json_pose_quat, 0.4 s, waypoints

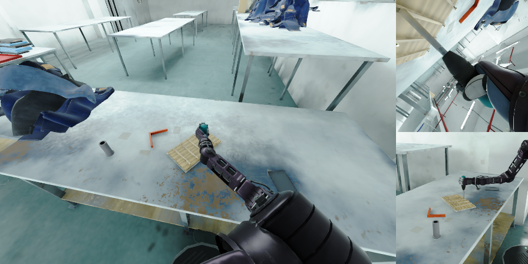R 550 -398 176, 43 -90 -2, 90 43 -5, 0, tips 14 38 101, 17 43 103, 4 39 101, -10 38 100, -23 52 92. Base. Head -34 44. Camera 118 -48 694, 59 -40 -70, -56 -83 0
{"arm": {"position": [0.550, -0.398, 0.176], "rotation": [0.581, 0.367, 0.613, -0.390], "gripper": 0.000, "thumb": [0.014, 0.038, 0.101], "index": [0.017, 0.043, 0.103], "middle": [0.004, 0.039, 0.101], "ring": [-0.010, 0.038, 0.100], "little": [-0.023, 0.052, 0.092]}, "base": [0.000, 0.000, 0.000], "head": [-0.594, 0.776]}

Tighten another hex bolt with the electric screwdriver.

{"arm": {"position": [0.558, -0.416, 0.169], "rotation": [0.537, 0.387, 0.655, -0.364], "thumb": [0.019, 0.058, 0.091], "index": [0.016, 0.023, 0.092], "middle": [0.004, 0.040, 0.101], "ring": [-0.009, 0.038, 0.100], "little": [-0.023, 0.051, 0.092]}}
